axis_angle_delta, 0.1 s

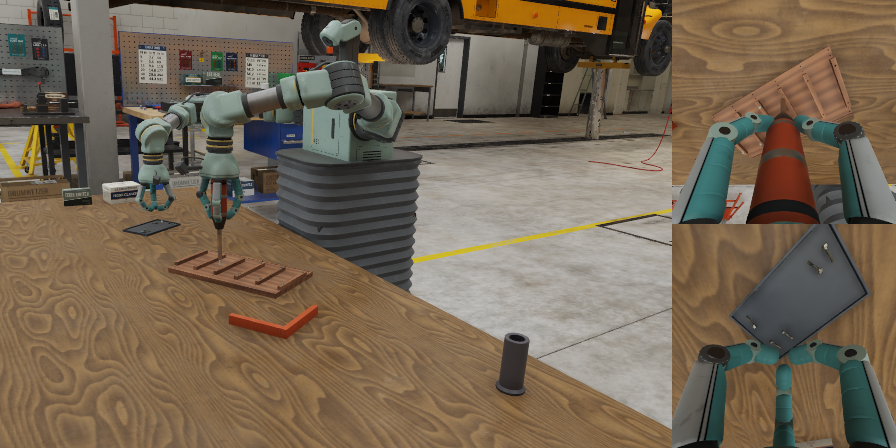R 567 -248 44, 0 0 -100, 75 -66 0, 13, tips 0 -15 133, 13 7 132, -13 7 132. L 571 281 156, 2 -1 -100, 50 -87 1, 25, tips 0 21 145, 18 -10 145, -18 -10 145. Base. Camera 1074 1505 502, -54 -80 -27, -83 55 4

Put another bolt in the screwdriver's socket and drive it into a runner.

right position: 0.0 0.0 0.0; gripper: 1.3; thumb: 0.0 0.1 0.0; index: 0.0 0.0 0.0; middle: 0.0 0.0 0.0
left position: 0.2 0.0 -0.4; rotation: 0.06 -0.83 0.55 0.1; gripper: 1.1; thumb: 0.1 -2.5 -1.4; index: -3.7 1.9 -3.1; middle: 3.8 1.7 -3.1
